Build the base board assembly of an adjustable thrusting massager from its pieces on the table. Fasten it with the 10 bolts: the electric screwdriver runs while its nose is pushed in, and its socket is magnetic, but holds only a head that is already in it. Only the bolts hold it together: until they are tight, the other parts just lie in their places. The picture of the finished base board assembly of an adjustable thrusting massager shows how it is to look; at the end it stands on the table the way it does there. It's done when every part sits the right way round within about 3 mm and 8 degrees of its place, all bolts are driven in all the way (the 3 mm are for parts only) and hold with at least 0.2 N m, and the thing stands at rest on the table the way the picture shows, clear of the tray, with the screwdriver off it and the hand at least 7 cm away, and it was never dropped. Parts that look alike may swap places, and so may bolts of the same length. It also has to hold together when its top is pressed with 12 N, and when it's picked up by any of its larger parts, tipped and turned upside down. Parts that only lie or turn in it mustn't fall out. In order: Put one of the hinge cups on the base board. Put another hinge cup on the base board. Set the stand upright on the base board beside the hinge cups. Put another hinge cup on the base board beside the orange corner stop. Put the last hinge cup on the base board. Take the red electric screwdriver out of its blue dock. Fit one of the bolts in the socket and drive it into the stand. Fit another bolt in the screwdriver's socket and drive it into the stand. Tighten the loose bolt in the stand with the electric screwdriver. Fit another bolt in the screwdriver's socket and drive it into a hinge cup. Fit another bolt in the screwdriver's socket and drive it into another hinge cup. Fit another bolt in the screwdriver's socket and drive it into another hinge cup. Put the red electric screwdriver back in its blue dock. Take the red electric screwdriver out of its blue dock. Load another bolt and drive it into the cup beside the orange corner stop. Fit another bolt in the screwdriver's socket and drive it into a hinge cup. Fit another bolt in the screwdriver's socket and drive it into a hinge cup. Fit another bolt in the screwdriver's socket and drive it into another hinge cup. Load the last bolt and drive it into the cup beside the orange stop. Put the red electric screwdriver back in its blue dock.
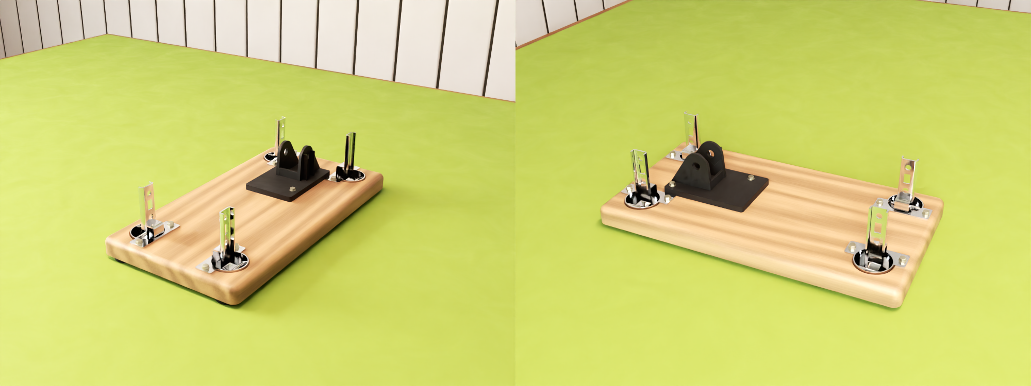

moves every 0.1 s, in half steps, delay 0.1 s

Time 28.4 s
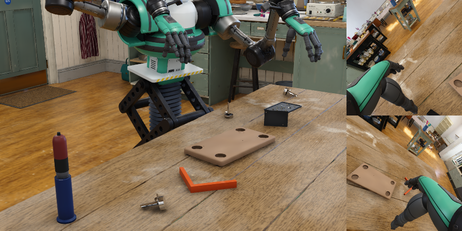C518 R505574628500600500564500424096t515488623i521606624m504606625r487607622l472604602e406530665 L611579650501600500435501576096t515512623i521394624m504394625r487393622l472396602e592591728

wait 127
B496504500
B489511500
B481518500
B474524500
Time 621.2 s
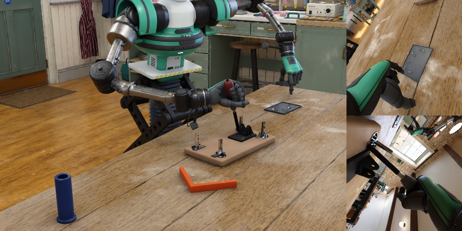C518 R565610622586500449550482584000t535564603i520537569m506536569r491531566l479529565e441600668 L627633749496599517475483595052t515499624i515408625m506456574r490460566l479461560e603546838

R493482495
R492468493e488478486
R493468495
R495482496
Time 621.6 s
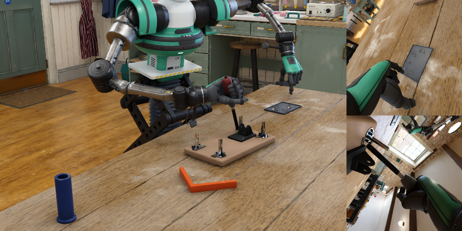C518 R563606621586499449550482584000t535564603i520537569m506535569r491531566l479529565e439599667 L627633749496599517475483595052t515499624i515408625m506456574r490460566l479461560e603547838

hold
hold
Rm499507488
Ri501507488
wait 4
R498498501
hold
hold
hold
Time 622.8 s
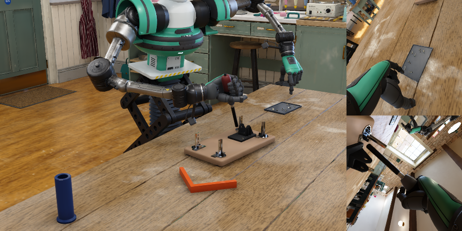C518 R563605620586500449550482585000t535564603i520537569m506535569r491531566l479529565e438598666 L627633749496599517475483595052t515499624i515408625m506456574r490460566l479461560e603547838

hold
hold
hold
Rl500510483
hold
hold
Rl499510483
hold
Rr498510485
hold
Rm500507488
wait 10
Rl499510484
hold
hold
Rm500508489
hold
Rr499510484
Ri500507488
hold
hold
hold
hold
Rm499507488l498510483
Ri501507488
hold
Rl499510483
hold
hold
Rm500507488
hold
Rl499510483
hold
hold
L498504501
L498520504500506500500
L498536505500508500500
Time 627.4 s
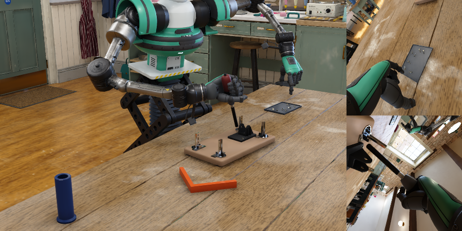C518 R563605620586500449550482585000t535564603i520537569m506536569r491531566l479529565e438598666 L627634749496599517475483595052t515499624i515408625m506456574r490460566l479461560e603547838

L498540505500508500500
L498536504
L498528501
L498520501500500500500
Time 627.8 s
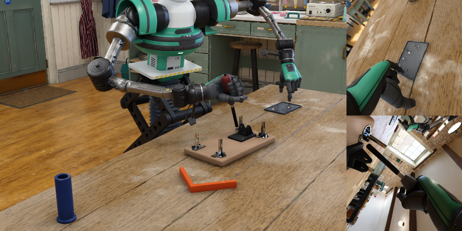C518 R563605621586500449550482585000t535564603i520537569m506536569r491531566l479529565e438598666 L627642750497599517480483596052t515499624i515408625m506456574r490460566l479461560e605549837

L497510499
L495504496
L492502493
L492500493
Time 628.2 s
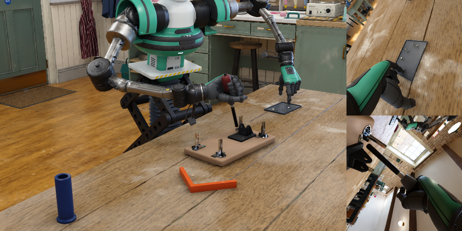C518 R563605620586500449550482585000t535564603i520537569m506536569r491531566l479529565e438598666 L626644749497598517480483596052t515499624i515408625m506456574r490460566l479461560e606551836

L493500492
Rm500507487 L492498491
L495492491
L498484492t500498500i500505496
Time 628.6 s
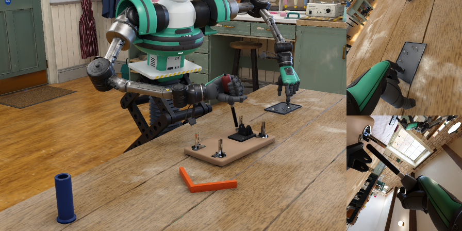C518 R563605620586500449550482585000t535564603i520537569m506536569r491531566l479529565e438598666 L624644748497598517480483596052t515499624i515408625m506456574r490460566l479461560e607552835

Rl500510482 L501472493498500501500t500494496i500511487
Rr498509484 L504466491496500500500t500489488i500512483
L510476485494500501500t501488483i501510488
Rm499507488l499510482 L514492480489500501500t501491487i502510495
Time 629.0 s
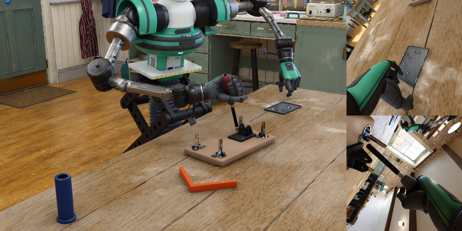C518 R563605620586499449550482585000t535564603i520537569m506535569r491531566l479529565e438598666 L625639745497599515480485597035t516489616i516422610m506456574r490460566l479461560e606551836

L516502475488500502500t501490493i501510499
L516504475488500502500t500490498i501512500
Rl499510483 L516502475488500502500t501489499i500505500
L516502475488498502500i501505500
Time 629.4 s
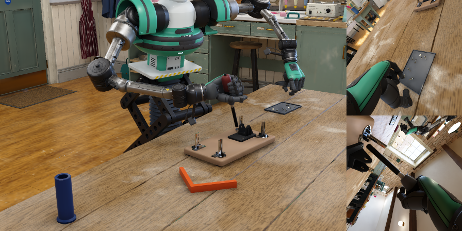C518 R563605620586500449550482585000t535564603i520537569m505535569r491531566l479529565e438598666 L628639740495600507480492598016t517476606i517435608m506456574r490460566l479461560e607553834

L514502476488498502500t501495500
L512502481489500501500t500500501i500501499
L507502489t500499498i501507497m500500499r500500499l500499498
Rr499510484 Lt501490494i503514493m500500497r500500497l501500497
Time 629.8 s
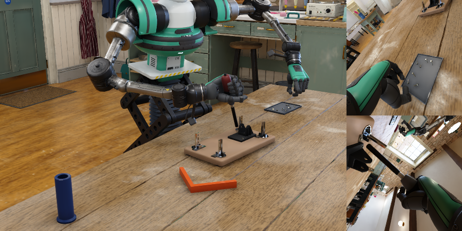C518 R563605620586500449550482585000t535564603i520537569m505535569r491531566l479529565e438598666 L631640735493600499480500598008t518470607i518438607m506456574r490460566l479461560e609556832

Lt502482491i504518490m500500497l501500497
Rm500507488 Lt502485494i502511494m500500497r500500497l501500497
Lt499505505i497489506m500500503r500500502l500500502
Ri501507488 Lt499506504m500501503r500500502l500500502
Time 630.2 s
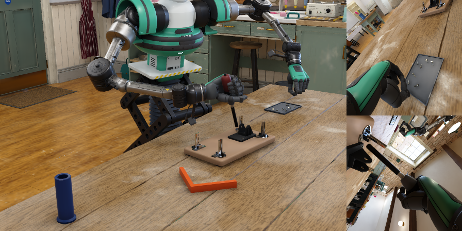C518 R563605620586500449550482585000t535564603i520537569m505535569r491531566l479529565e438598666 L631640735493600499480500598000t518461603i520449603m506456570r490460562l479461556e609556832

Lm500500503
Lr500500502l500500502
hold
L500498500r500500501l500500501
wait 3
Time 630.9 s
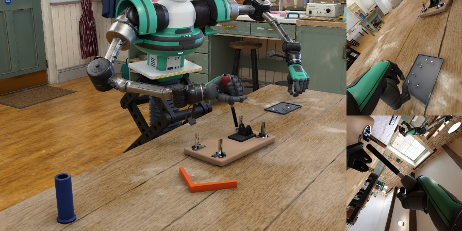C518 R563605620586500449550482585000t535564603i520537569m505535569r491531566l479529565e438598666 L631640735493600499480500598005t517467606i518439608m506456574r490460566l479461560e609556832

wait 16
L497504502
L489516501
L483528503
L481536504
L485538502
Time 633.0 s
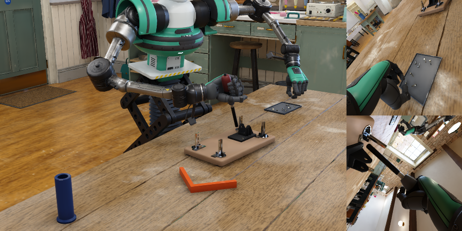C518 R563605620586500449550482585000t535564603i520537569m505535569r491531566l479529565e438598666 L629643735494600499480500598005t517467606i518439608m506456574r490460566l479461560e609557832

L491532500
L497522502
L498512501
L498502501499500498500
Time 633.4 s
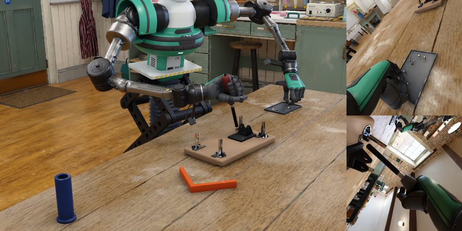C518 R563605620586500449550482585000t535564603i520537569m505535569r491531566l479529565e438598666 L627650735493600499480500598005t517467606i518439608m506456574r490460566l479461560e610559831

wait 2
Rm500508489
hold
L500500500
L500502500
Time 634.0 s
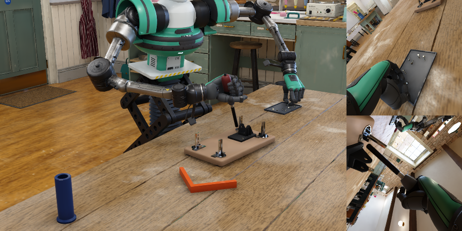C518 R563605620586500449550482585000t535564603i520537569m506536569r491531566l479529565e438598666 L627650735494600498480500598005t517467606i518439608m506456574r490460566l479461560e610559831

L500506500
L501506502
Ri501506487m499507488 L499506503
L499504503
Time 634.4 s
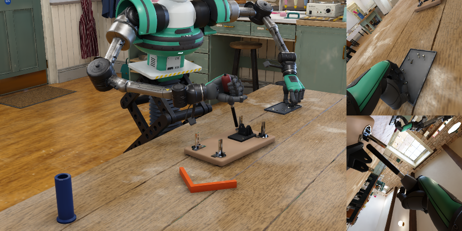C518 R563605620586500449550482585000t535564603i520537569m506536569r491531566l479529565e438598666 L627651735494600498480500598005t517467606i518439608m506456574r490460566l479461560e610560830

L499506503
L498498501
hold
hold
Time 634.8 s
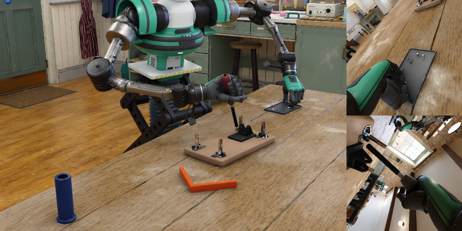C518 R563605620586500449550482585000t535564603i520537569m505536569r491531566l479529565e438598666 L627651735494600498480500598005t517467606i518439608m506456574r490460566l479461560e610560830

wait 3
Rl499510484 Lt500499500i500502500
L501500502i500502499r500500499
Rm500507488 Lt501497499i501503499m500500497r500500497l500500498
Ri501507488 Lt501496499i501503499l500500497
L500500500i500503499m500500497r500500497l501500497
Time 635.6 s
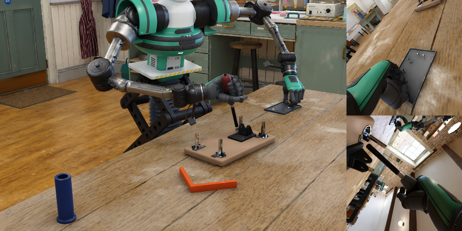C518 R563605620586500449550482585000t535564603i520537569m505536569r491531566l479529565e438598666 L627651736494600498480500598002t518466606i518441607m507456573r490460565l479461559e610560830

Lt500498499i500502499m500500497r500500497l501499497
Lt500498499m500500497r500500497
Rl499510483 Li500501500m500500497r500500497l500500498
L498500501i500501500m500500497r500499497l500500498
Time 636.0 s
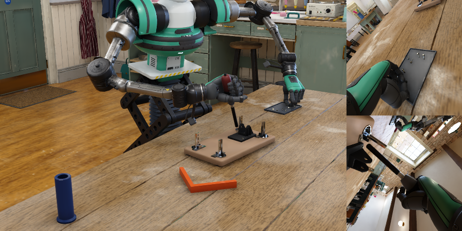C518 R563605620586500449550482585000t535564603i520537569m505536569r491531566l479529565e438598666 L627651736494600498480500598000t518462605i519444606m507456569r490460561l479460555e610560830

Lt500499500i500501500m500500497
L500502500t500499500i500502500m500499498l500499499
Lt499502502i499499502m500500504r500500504l500500503
Lt499501502i499499502m500501509r500501508l500501506
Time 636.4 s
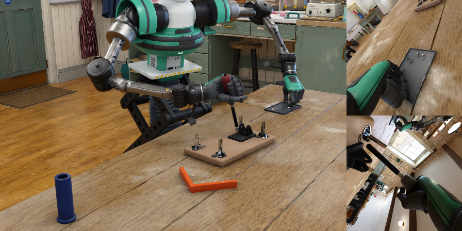C518 R563605620586500449550482585000t535564603i520537569m505536569r491531566l479529565e438598666 L627652735494600498480500598000t518461604i519445606m507456565r490459558l479460553e610560830

Lt499497502i500503502l500501506
hold
Lt500496500i500503500
Lt500499499i500501499r500500499
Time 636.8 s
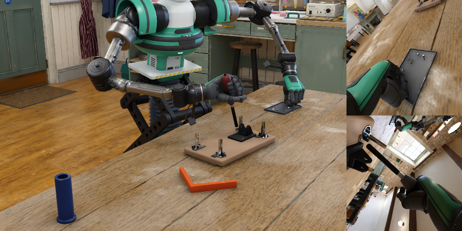C518 R563605621586499449550482585000t535564603i520537569m505536569r491531566l479529565e438598666 L627651735494600498480501598000t517460607i519447608m507457574r490460566l479461560e610560830

L499502503t501497497i501503497m500500497r500500497l500500497
Ri500507488 Ll501500497
L499500503i501504498m500500497r500500497
Lm500500497r500500497l501499498
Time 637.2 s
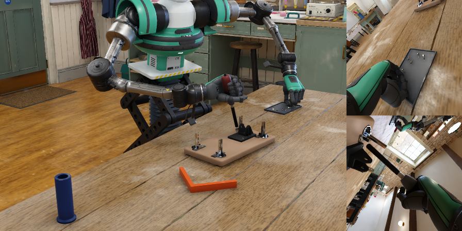C518 R563605620586500449550482585000t535564603i520537569m505536569r491531566l479529565e438598666 L627651735494600498480500598000t518460606i519446607m507457572r490460564l479461557e610560830

Lt500497499m500500497r500500497l500500498
L500500500m500500497r500500497l500500498
Lm500500497r500499497l500500498
Ri501507488 Ll500499498
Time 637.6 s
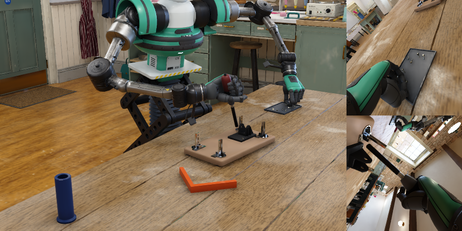C518 R563605621586500449550482585000t535564603i520537569m505536569r491531566l479529565e438598666 L627651736494600498480500598000t517460606i519447608m507457568r490460560l479461555e610560830

L500496500m500499498
L500492500t500498499r500498499l500499499
L500488500m500499500
L500482500i500503499r500499500
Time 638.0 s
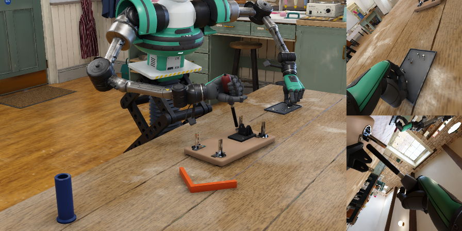C518 R563605620586500449550482585000t535564603i520537569m505536569r491531566l479529565e438598666 L627651736494600499480500598000t517460606i519447608m507456565r490459558l479459553e610560830

L500474500r500500501l500500501
L498470501t501498499m500500501
L498478501
hold
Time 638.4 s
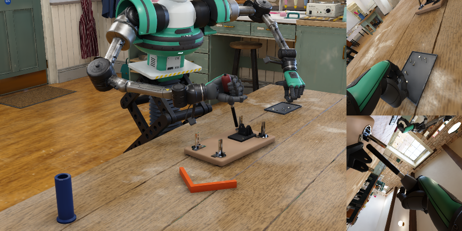C518 R563605620586500449550482585000t535564603i520537569m505536569r491531566l479529565e438598666 L627646736494600498480500598000t517460606i519447608m507456566r490458559l478459553e609557832

Lr500500501
hold
hold
Lm500500501
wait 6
Lt500498500
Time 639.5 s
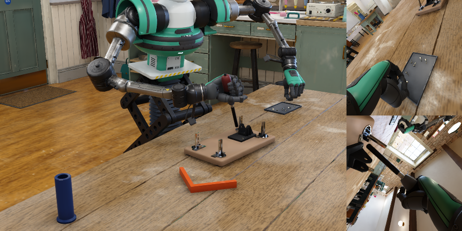C518 R563605620586500449550482585000t535564603i520537569m505536569r491531566l479529565e438598666 L627645736494600498480500598000t518460606i519447608m507456567r490458560l478459554e609557832

L500496500500498500500
Rm499507487 L497484495497494502500i501502498
L495472487493490504500t500498499
L489474476486482508500
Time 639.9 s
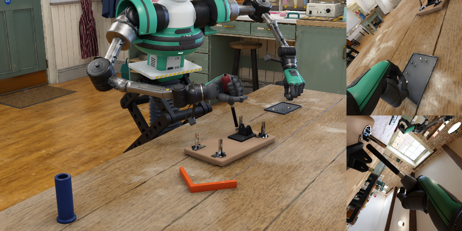C518 R563605620586500449550482585000t535564603i520537569m505536569r491531566l479529565e438598666 L627644735494600497478501598000t518460606i519447608m507456567r490458560l478459554e609556832

L483480466481476511500
Rr499509483 L477484460479472512500
L476486458479470512500
Rm500507488 L476486458477470513500
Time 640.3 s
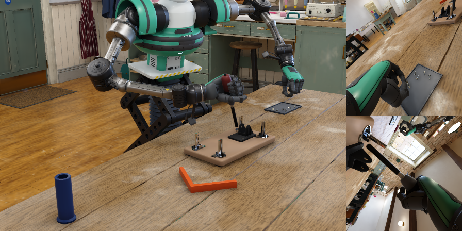C518 R563605620586500449550482585000t535564603i520537569m505535569r491531566l479529565e438598666 L624639728488598484463510592000t518460606i520447608m507456567r490458560l478459554e609556832

R500492500 L476484458476472511500i500503498
R497474499 L476484458476472511500
R497450499i501507488 L478486457476470511500
R503424501503500501500 L478486457477470513500
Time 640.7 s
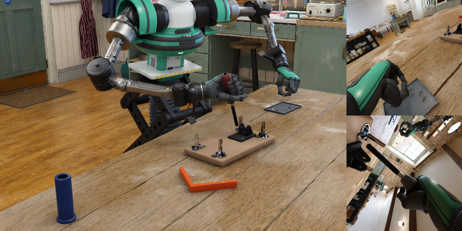C518 R563603620586500449550482585000t535564603i520537569m505535569r491531566l479529565e438597666 L618636718485593466443521580000t518460606i519447608m507456567r490458560l478459554e610559831

R516414507507498501500 L476484458477470513500
R546438520516494500500r499510484 L477484460476470511500
R574472534527492499500 L476484461476470511500
R591492538533490497500 L477484460477470513500
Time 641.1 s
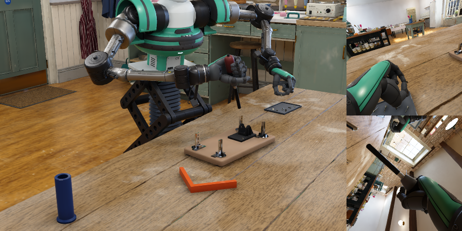C518 R567589622587502451549477584000t535564603i520537569m505535569r491531566l479529565e439591661 L613632709487584448426526562000t518460606i519447608m507456567r490458560l478459554e612566827

R591498538535490496500 L476484458477472513500
R591498538535490496500 L474484458476472511500
R591500538534490499500 L474484458476470511500e502556455
R589502539534492499500 L476484458479470512500
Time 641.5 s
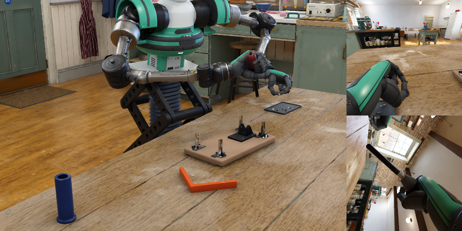C518 R587588630590511459542456579000t535564603i520537569m505535569r491531566l479529565e455594659 L609629699492573432413528540000t518460606i519447608m507456567r490458560l478459554e612576820

R584506542531492498500r498510484 L478486457479472512500
R562520548522494499500 L477486456479472512500
R539528549511498499500 L477482456480474509500
R520532544504500500500 L480478461487484505500t500499500
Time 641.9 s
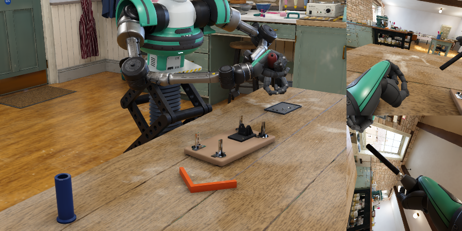C518 R604590639593517467536439571000t535564603i520537569m505535569r491531566l479529565e471596662 L604625689502561421404524516000t518460606i519447608m507456567r490458560l478459554e611589809

R509526536 L485476469495492503500
R503514521 L493482483
L497494495
hold
